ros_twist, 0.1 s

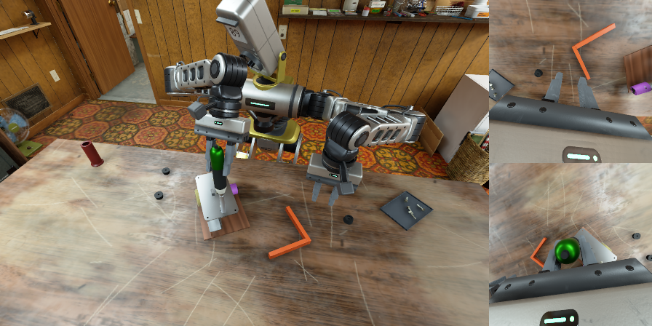R 542 29 273, 43 0 -90, 0 -100 0, 31. L 460 279 171, 0 0 -100, 0 -100 0, 30. Base. Camera 871 215 635, -69 -25 -68, -34 94 -1

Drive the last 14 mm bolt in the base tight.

right_twist: {linear: {x: -0.010, y: -0.003, z: -0.008}, angular: {x: -0.02, y: 0.04, z: 0.00}}
right_gripper: {position: 0.000}
left_twist: {linear: {x: 0.000, y: 0.000, z: 0.000}, angular: {x: 0.00, y: 0.00, z: 0.00}}
left_gripper: {position: 0.031}
cmd_vel: {linear: {x: 0.000, y: 0.000}, angular: {z: 0.00}}
